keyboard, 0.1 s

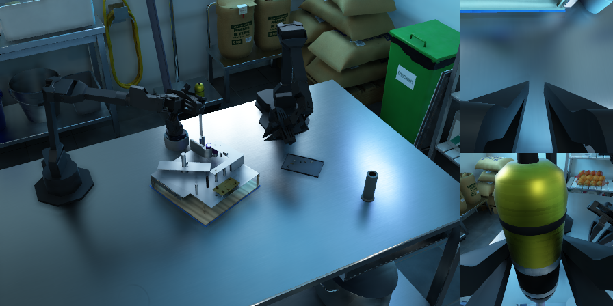R -118 1013 1577, 63 35 69, 74 -1 -67, 34. L 124 1214 1604, -67 73 14, -29 -43 85, 13. Camera 1308, -1 63 78, 100 1 0

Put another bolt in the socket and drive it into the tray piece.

R> a4 f11 x5 L> d18 f10 s1 i2 q4 l6
